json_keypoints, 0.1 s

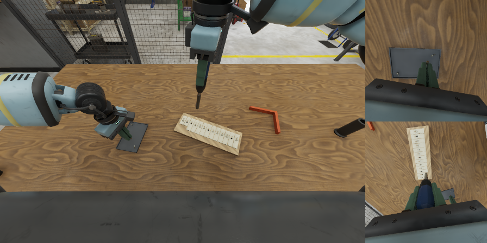R 487 -52 1063, 0 0 -100, -96 29 0, 28. L 437 228 814, -6 -14 -99, -93 37 1, 2. Base. Head 0 55. Camera 198 0 1264, 57 0 -82, 0 -100 0
{"right": {"points": [487.3, -52.6, 1183.4, 510.7, -59.4, 1063.4, 464.3, -45.4, 1063.4]}, "left": {"points": [444.8, 245.3, 932.4, 427.0, 232.1, 814.0, 447.9, 223.9, 813.9]}, "base": [0.0, 0.0, 0.000], "head": [-0.001, 0.959]}

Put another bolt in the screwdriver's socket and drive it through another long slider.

{"right": {"points": [487.8, -52.5, 1183.9, 497.4, -55.3, 1063.9, 478.3, -49.5, 1063.9]}, "left": {"points": [466.9, 224.1, 944.6, 436.4, 183.9, 835.0, 459.9, 174.4, 834.9]}, "base": [0.0, 0.1, 0.000]}
